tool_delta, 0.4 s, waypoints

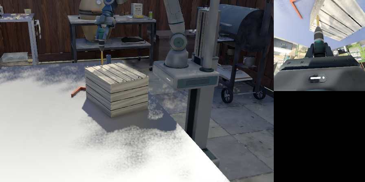R -199 303 1565, -21 82 -53, 93 0 -37, 34. Base. Camera 662, 1 37 93, 100 -2 0

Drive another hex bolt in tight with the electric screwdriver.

R493500491500500500466 B500500500
